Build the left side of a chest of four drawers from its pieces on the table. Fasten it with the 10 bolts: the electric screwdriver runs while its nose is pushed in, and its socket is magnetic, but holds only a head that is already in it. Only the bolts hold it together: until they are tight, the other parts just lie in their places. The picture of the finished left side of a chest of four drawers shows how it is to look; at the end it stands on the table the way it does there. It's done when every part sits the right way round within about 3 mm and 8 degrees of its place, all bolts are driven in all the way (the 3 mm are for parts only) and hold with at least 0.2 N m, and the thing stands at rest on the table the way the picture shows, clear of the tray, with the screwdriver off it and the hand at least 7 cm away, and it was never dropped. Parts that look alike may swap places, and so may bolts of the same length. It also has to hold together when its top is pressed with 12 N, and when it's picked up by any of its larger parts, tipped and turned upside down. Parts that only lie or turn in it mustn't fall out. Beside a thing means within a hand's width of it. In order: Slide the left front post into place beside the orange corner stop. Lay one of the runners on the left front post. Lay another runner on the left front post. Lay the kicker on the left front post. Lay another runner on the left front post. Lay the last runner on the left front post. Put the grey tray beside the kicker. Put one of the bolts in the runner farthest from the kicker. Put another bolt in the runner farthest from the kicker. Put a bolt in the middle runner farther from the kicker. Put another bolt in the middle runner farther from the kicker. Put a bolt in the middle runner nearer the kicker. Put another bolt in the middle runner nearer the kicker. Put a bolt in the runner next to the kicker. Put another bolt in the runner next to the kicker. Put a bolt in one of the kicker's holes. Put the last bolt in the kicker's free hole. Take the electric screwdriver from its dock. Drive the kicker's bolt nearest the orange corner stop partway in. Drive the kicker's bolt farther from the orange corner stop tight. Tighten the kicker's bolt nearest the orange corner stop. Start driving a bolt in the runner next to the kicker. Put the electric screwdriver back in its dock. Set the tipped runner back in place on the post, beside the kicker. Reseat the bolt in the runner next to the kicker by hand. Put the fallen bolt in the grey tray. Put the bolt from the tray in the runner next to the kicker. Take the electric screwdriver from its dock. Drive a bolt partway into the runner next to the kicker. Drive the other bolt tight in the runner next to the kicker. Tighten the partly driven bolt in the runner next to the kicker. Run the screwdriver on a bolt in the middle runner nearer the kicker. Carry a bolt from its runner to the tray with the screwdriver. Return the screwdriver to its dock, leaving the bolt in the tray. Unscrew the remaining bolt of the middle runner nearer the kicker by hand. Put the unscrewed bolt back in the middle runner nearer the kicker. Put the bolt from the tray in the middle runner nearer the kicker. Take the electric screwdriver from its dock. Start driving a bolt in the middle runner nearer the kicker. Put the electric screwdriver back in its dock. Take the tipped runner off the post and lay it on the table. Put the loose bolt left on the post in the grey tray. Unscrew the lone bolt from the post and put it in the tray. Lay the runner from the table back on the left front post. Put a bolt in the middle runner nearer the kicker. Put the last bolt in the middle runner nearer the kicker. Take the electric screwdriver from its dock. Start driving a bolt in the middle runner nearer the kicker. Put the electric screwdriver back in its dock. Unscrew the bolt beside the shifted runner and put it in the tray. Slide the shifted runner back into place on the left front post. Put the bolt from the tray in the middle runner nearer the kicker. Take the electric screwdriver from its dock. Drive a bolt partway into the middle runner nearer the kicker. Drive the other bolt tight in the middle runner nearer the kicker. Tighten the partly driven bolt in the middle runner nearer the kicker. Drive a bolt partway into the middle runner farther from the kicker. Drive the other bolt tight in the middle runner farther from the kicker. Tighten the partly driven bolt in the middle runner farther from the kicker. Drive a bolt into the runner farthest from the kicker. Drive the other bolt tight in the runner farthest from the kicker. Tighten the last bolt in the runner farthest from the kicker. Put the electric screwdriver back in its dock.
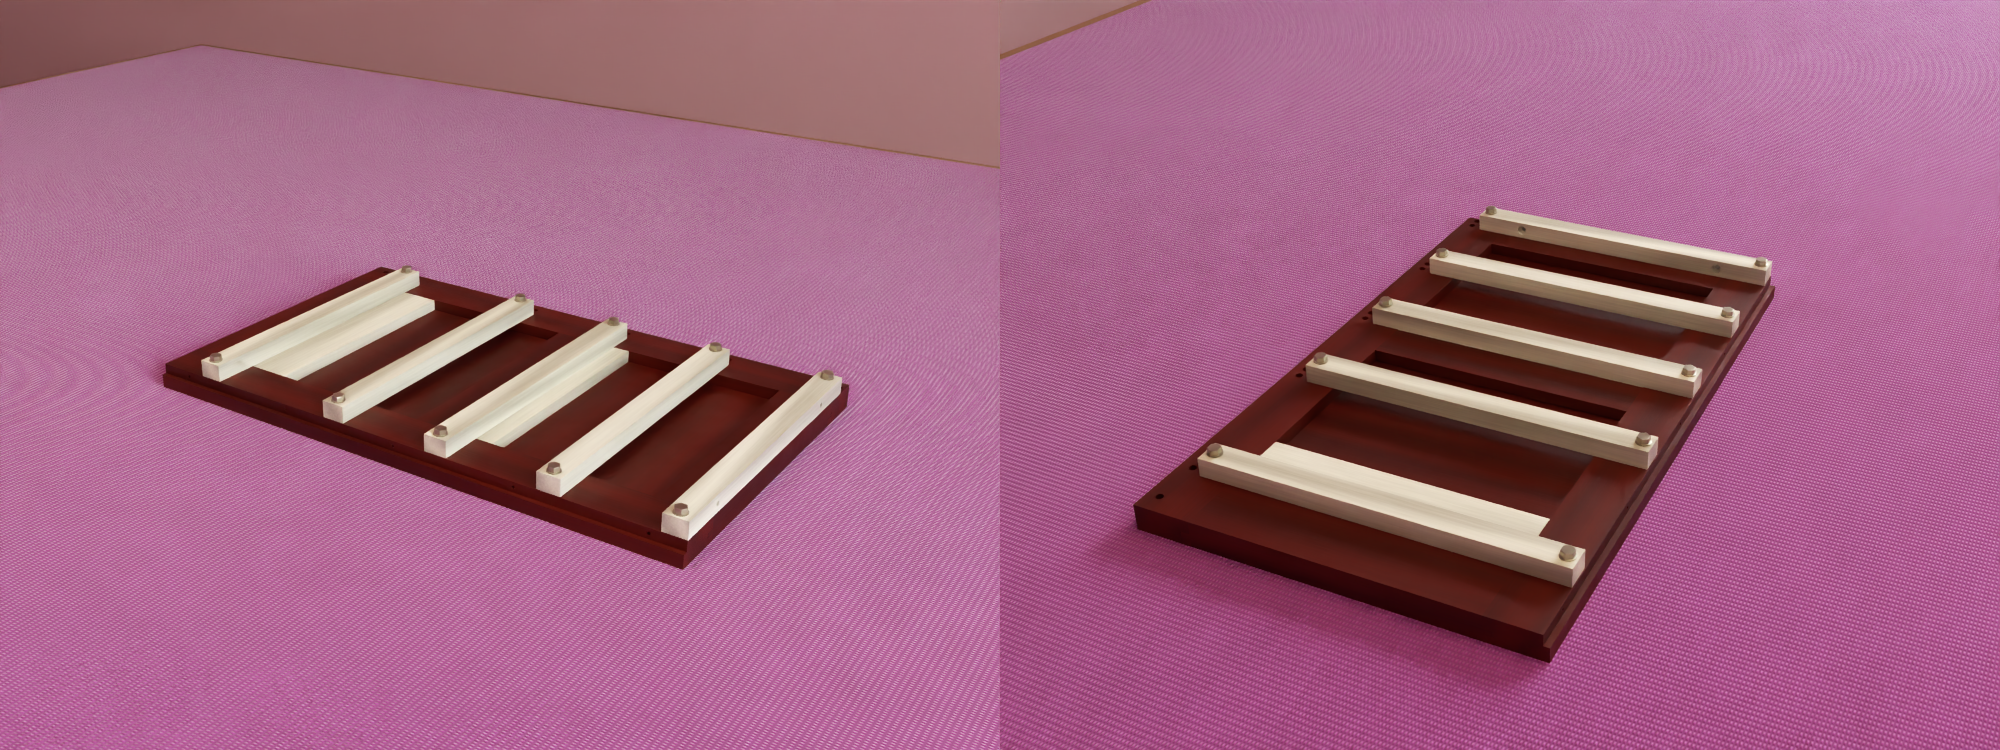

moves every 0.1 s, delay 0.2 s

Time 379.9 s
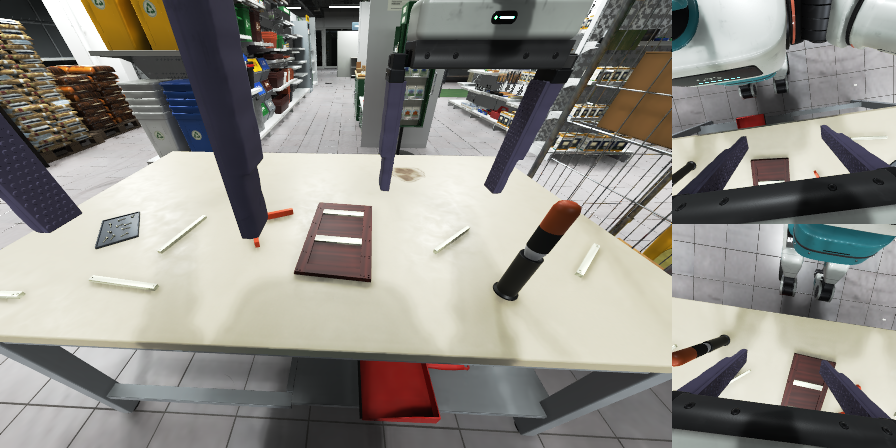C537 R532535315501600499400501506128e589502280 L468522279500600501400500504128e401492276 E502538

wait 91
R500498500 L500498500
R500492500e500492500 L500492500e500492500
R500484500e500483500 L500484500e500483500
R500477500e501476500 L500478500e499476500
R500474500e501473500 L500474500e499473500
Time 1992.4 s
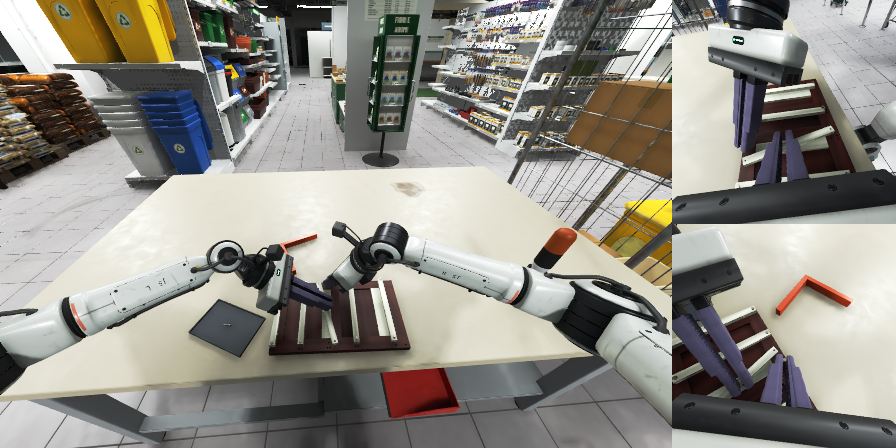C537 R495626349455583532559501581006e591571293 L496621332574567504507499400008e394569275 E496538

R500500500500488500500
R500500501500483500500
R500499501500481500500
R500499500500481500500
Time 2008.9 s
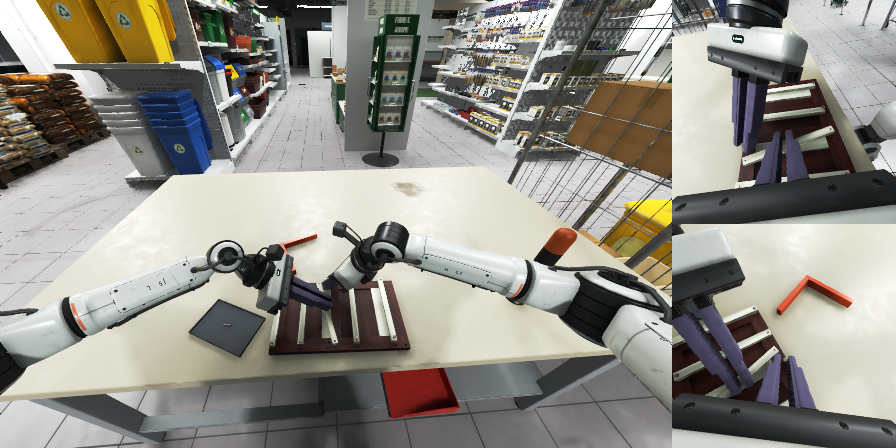C537 R495626349455583532559501581012e592568294 L496621332574567504507499400008e394569275 E496538

R499500500500500500488
hold
hold
hold
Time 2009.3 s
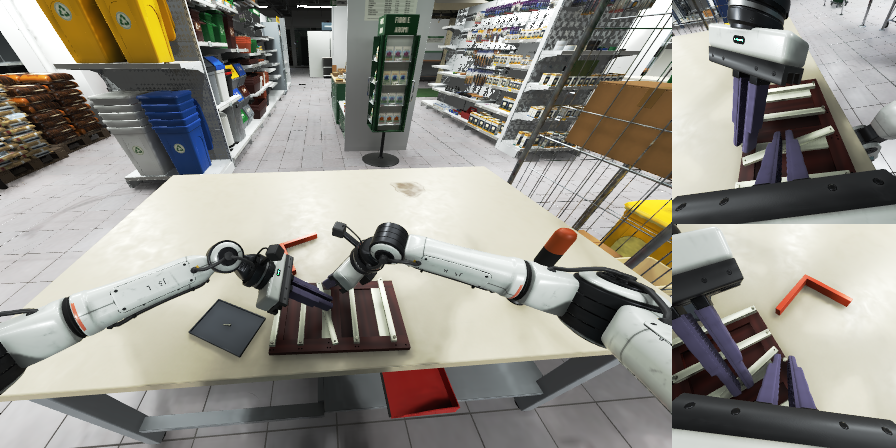C537 R495626349455583532559501580012e591568294 L496621332574567504507499400008e394569275 E496538

hold
hold
R500500500500499500500
R500500501500493500500
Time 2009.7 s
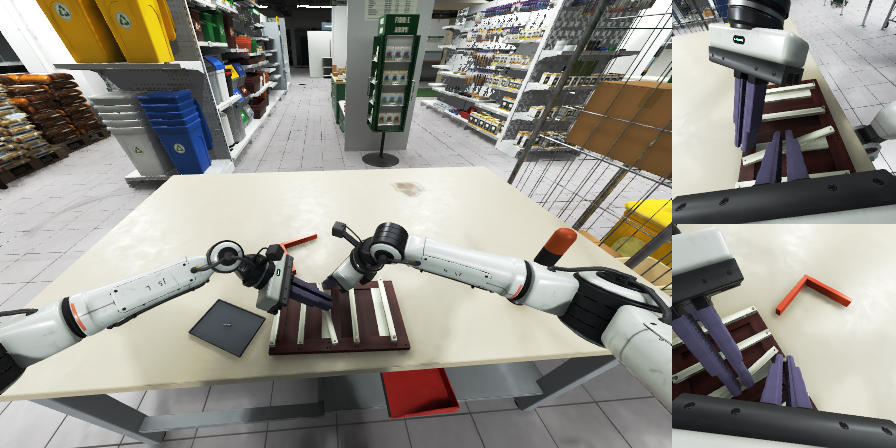C537 R495626349455583532559501580006e591568294 L496621332574567504507499400008e394569275 E496538

R500500501500485500500
R500500501500482500500
R500500500500482500500
R500500500501482500500
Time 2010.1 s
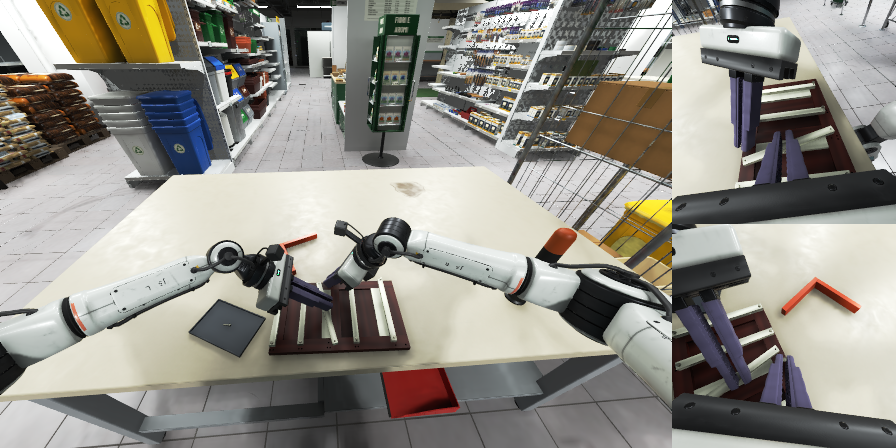C537 R495626349451584524547501588006e592567294 L496621332574567504507499400008e394569275 E496538

R500500500501481501500
R500500500500481500500
R500500500500482500500
R500500501501482500500
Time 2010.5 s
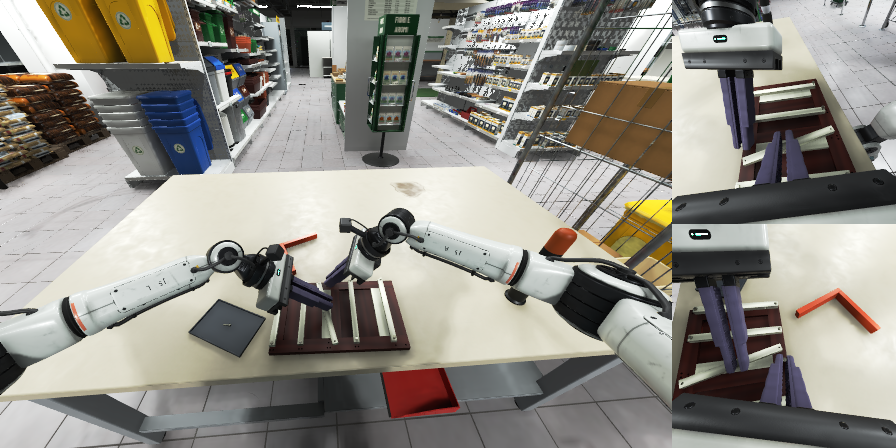C537 R495626349445583510520502598006e590566295 L496621332574567504507499400008e394569275 E496538

R500500501501481500500
R500500501501481499500
R500499500501482500500
R500499500501482500500
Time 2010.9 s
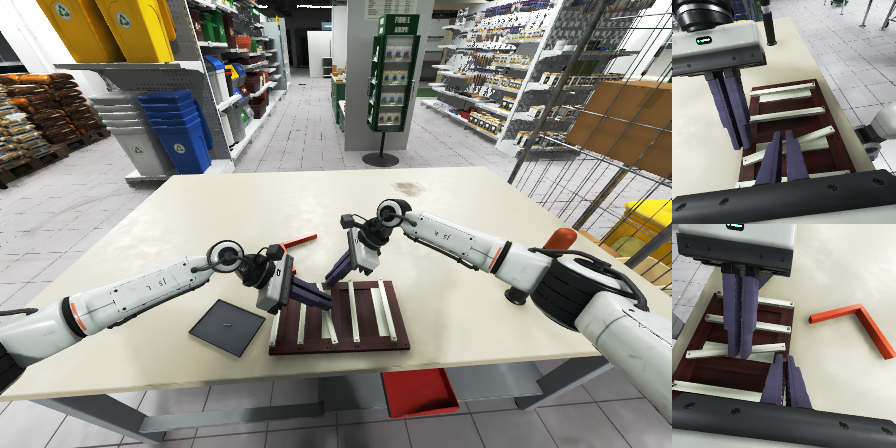C537 R495626349445583494492502600006e584565298 L496621332574567504507499400008e394569275 E496538

R500499500500482500500
R500499501500482500500
R500500501501482500500
R500499501501488500500
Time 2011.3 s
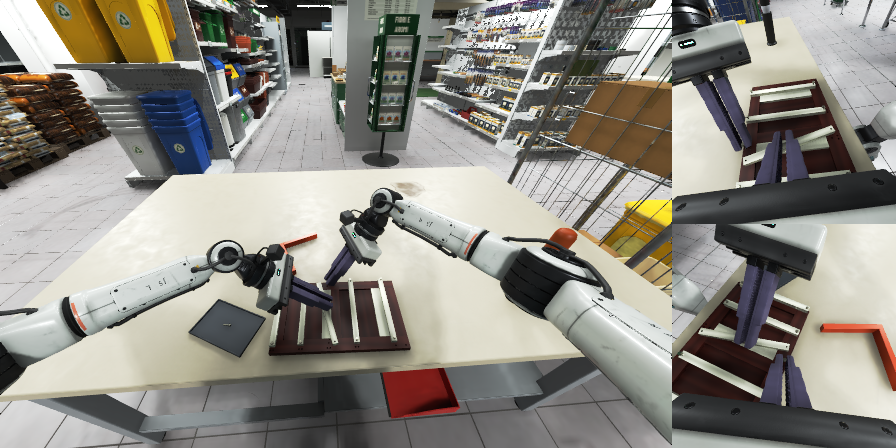C537 R496626349449583479465502594006e574563301 L496621332574567504507499400008e394569275 E496538

hold
R500498501
hold
hold
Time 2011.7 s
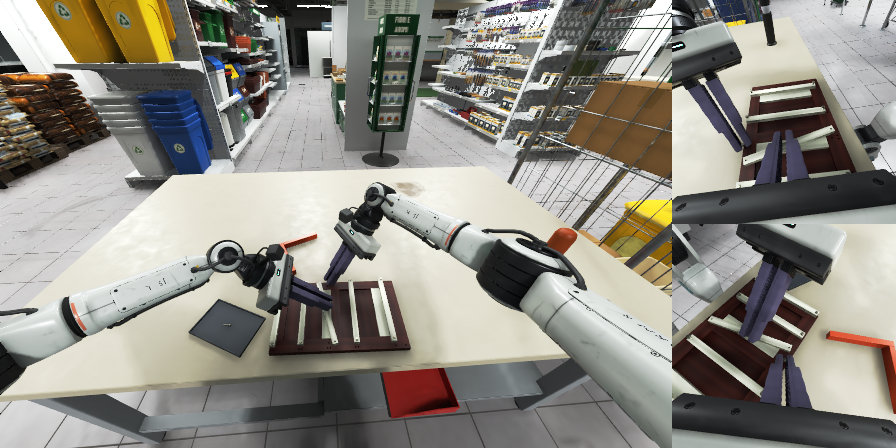C537 R496626350453584472452502588006e565561303 L496621332574567504507499400008e394569275 E496538

hold
hold
hold
hold
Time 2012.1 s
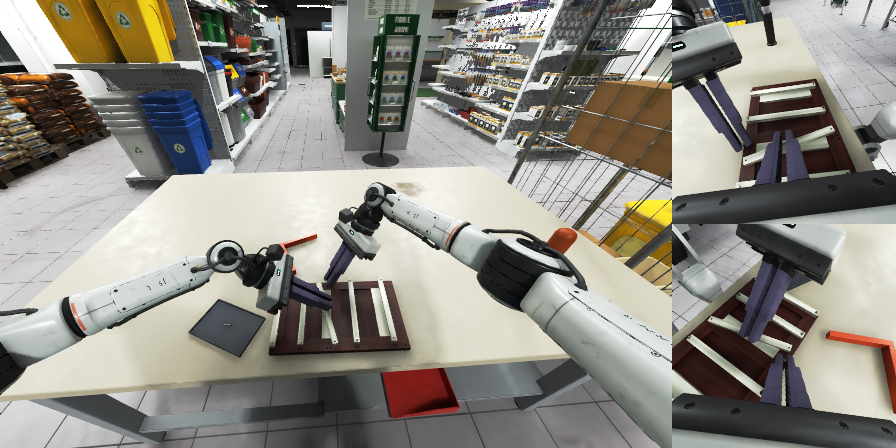C537 R496626350453584472452502588006e565561303 L496621332574567504507499400008e394569275 E496538

hold
hold
hold
hold
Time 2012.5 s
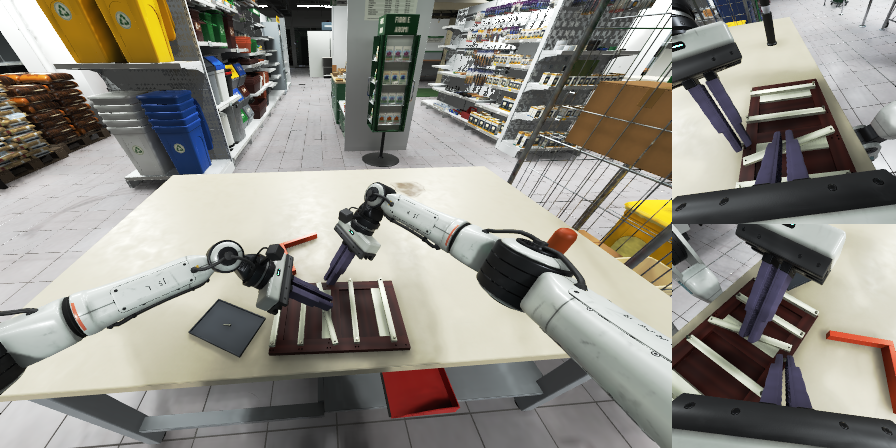C537 R496626350453584472452502588006e565561303 L496621332574567504507499400008e394569275 E496538

hold
hold
hold
hold
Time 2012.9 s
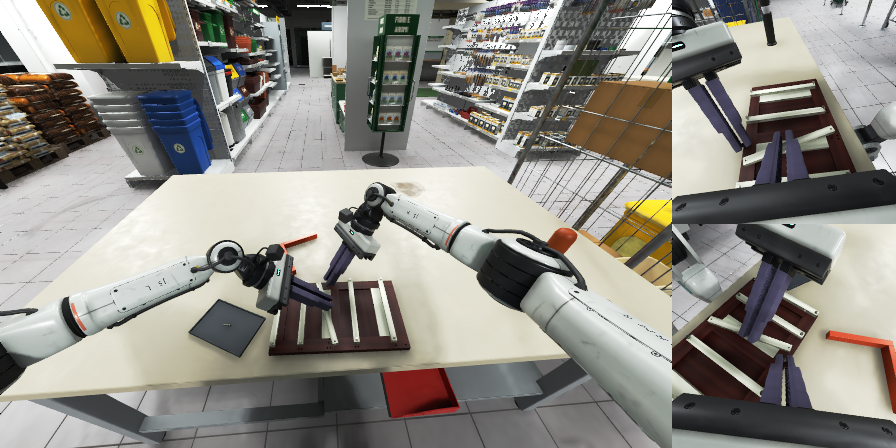C537 R495626350453584472452502588006e565561303 L496621332574567504507499400008e394569275 E496538

hold
hold
hold
hold
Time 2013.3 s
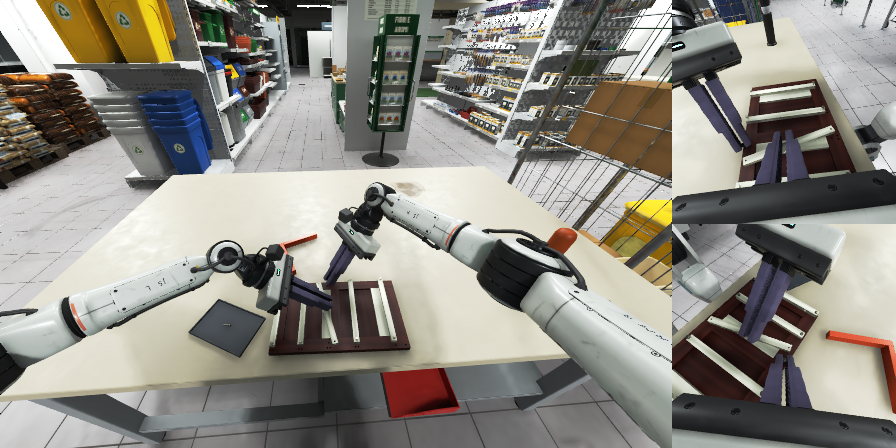C537 R495626350453584472452502588006e565561303 L496621332574567504507499400008e394569275 E496538

hold
hold
hold
hold
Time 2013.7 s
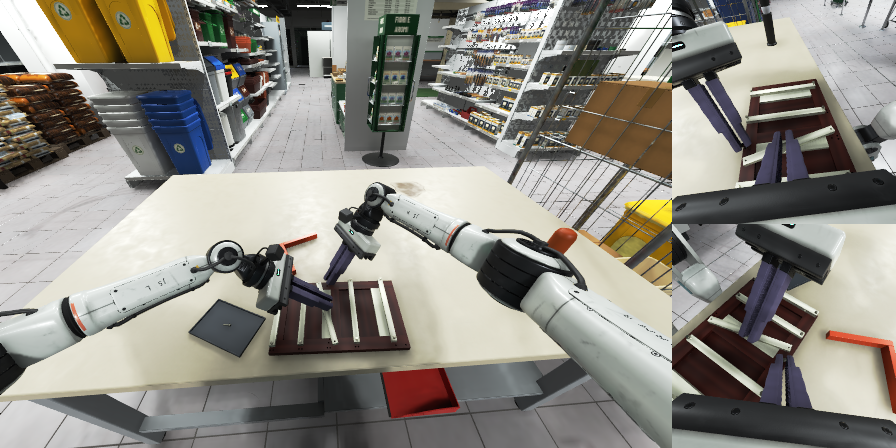C537 R496626350453584473452502588006e565561303 L496621332574567504507499400008e394569275 E496538

hold
hold
hold
hold
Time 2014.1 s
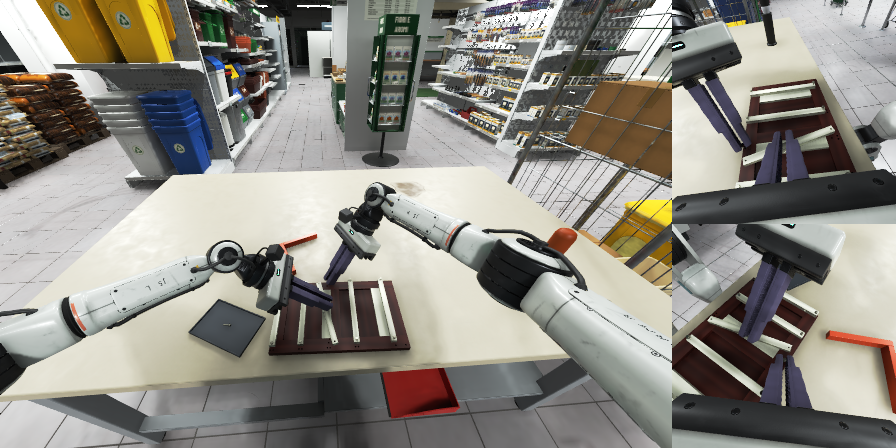C537 R496626350453584473452502588006e565561303 L496621332574567504507499400008e394569275 E496538

hold
R500499500
R500500500
R500501500500500500514
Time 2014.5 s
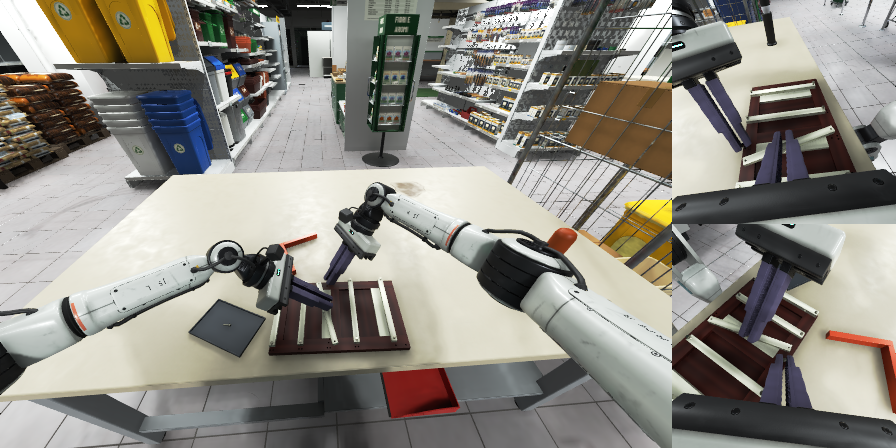C537 R496626350452584473452502588006e565561303 L496621332574567504507499400008e394569275 E496538

R500501500500500500506
hold
hold
R500501500500503500500
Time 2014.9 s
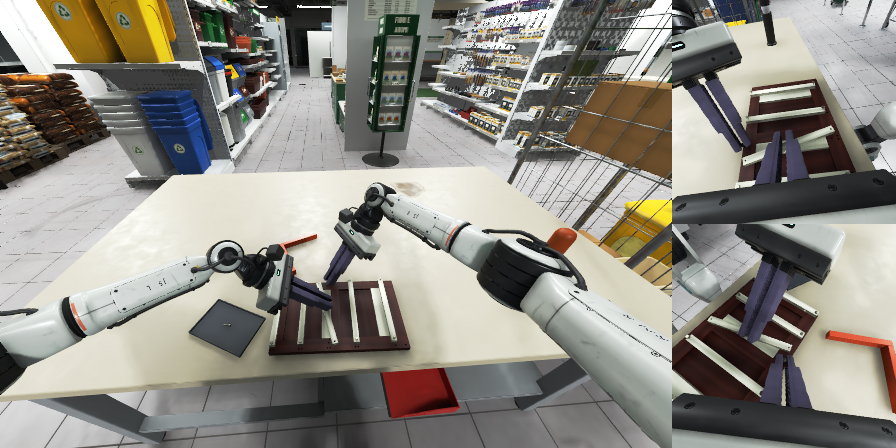C537 R495626350452584473452501588014e565561303 L496621332574567504507499400008e394569275 E496538

R500501499500510500500
R500501499500516500500
R501500500499519501500
R501500500499519501500
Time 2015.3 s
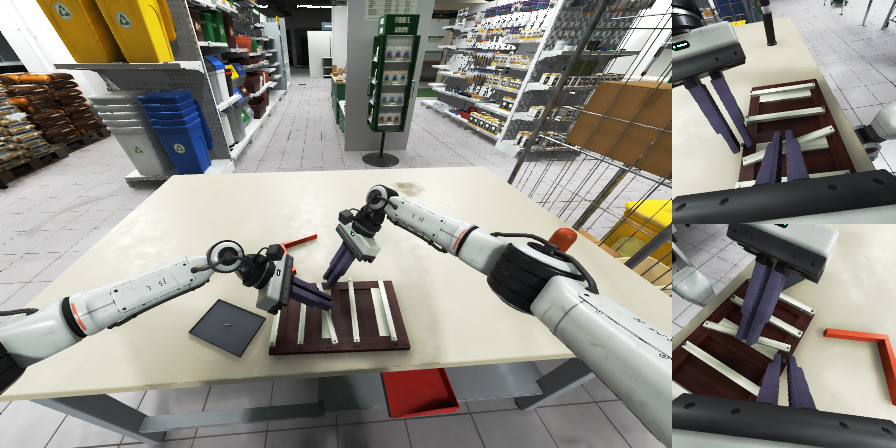C537 R495626350450584478461501592012e569562303 L496621332574567504507499400008e394569275 E496538

R500500500500518500500
R500501500500518500500
R500500500500519500500
R500500500500519500500
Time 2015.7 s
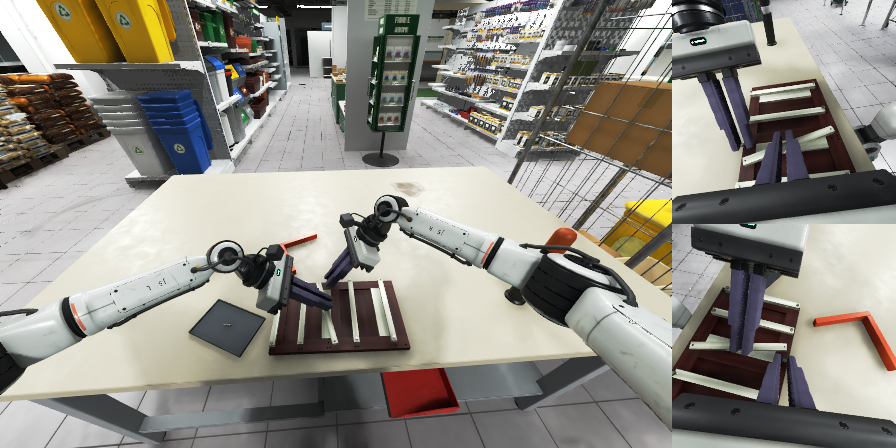C537 R495626349446584493488501599012e581565299 L496621332574567504507499400008e394569275 E496538

R500501500500518500500
R500501500499518501500
R500500500499519501500
R500500500500519500500
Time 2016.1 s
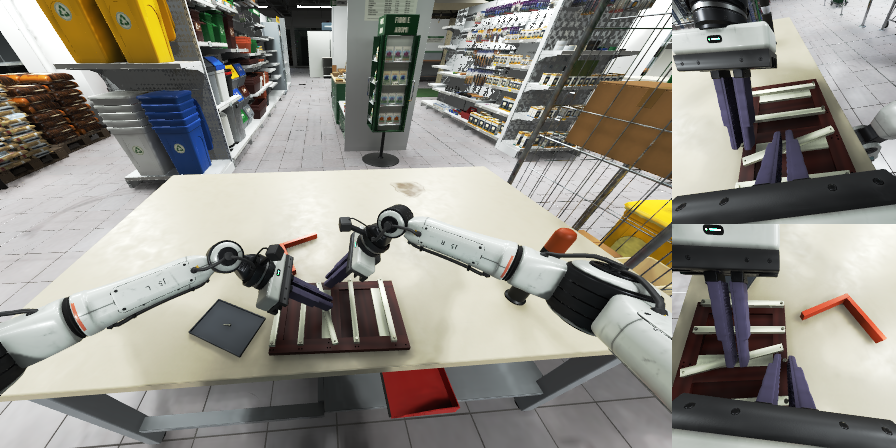C537 R495626349446584508517501599012e588565297 L496621332574567504507499400008e394569275 E496538

R500500500500519500500
R500500500500519500500
R500500500500518500500
R500501500499515500500
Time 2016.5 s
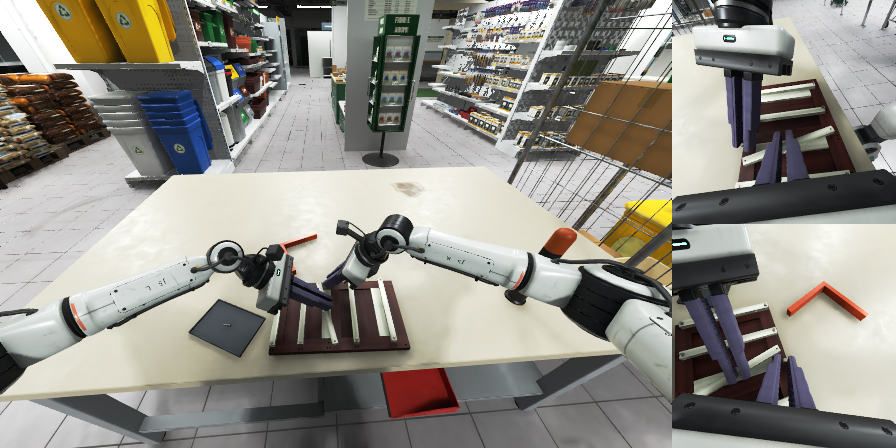C537 R495626349450583524544501590012e592565295 L496621332574567504507499400008e394569275 E496538

R500501500499509500500
hold
R500501500
R500501500500499500488
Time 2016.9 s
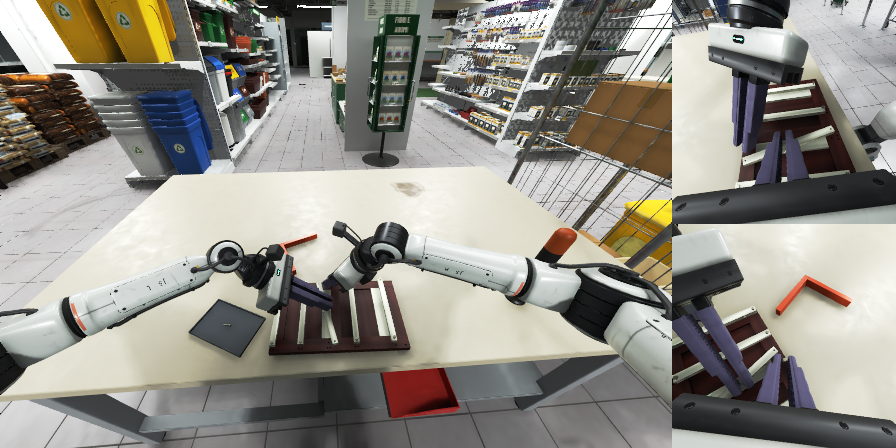C537 R495626349455583532560501580012e592566294 L496621332574567504507499400008e394569275 E496538

hold
R500501501500500500500
hold
R500500500
